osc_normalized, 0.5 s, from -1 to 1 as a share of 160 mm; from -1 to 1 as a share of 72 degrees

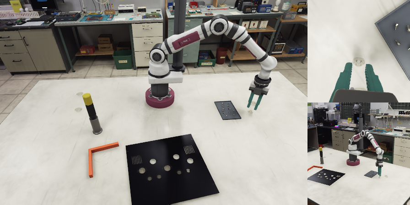R 142 477 42, 0 0 -100, -61 -79 0, 23. Camera 883 -28 675, -78 -1 -62, 2 100 -3

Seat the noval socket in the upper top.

[0.000, -0.001, -0.106, 0.000, 0.000, -0.007, 0.42]
